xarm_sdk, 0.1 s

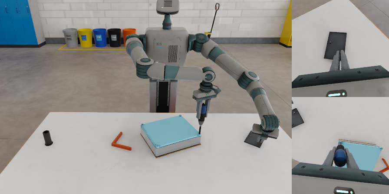R 563 180 212, -1 -1 -100, 38 -92 1, 37. L 574 553 39, -50 22 -84, 41 91 -1, 6. Base. Camera 1648 -142 896, -89 0 -46, 0 100 -1
right.set_servo_cartesian([562.6, 179.9, 211.7, 179.7, 0.5, 22.4])
right.set_gripper_position(247)
left.set_servo_cartesian([573.6, 553.1, 39.2, -179.5, -32.8, 155.4])
left.set_gripper_position(39)
base.move(0.0, 0.0, 0.0)

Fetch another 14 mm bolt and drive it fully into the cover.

right.set_servo_cartesian([561.7, 180.3, 210.6, 179.9, 0.6, 22.4])
right.set_gripper_position(4)
left.set_servo_cartesian([573.9, 553.3, 38.9, -179.6, -32.7, 155.4])
left.set_gripper_position(53)
base.move(0.0, -0.1, 0.0)
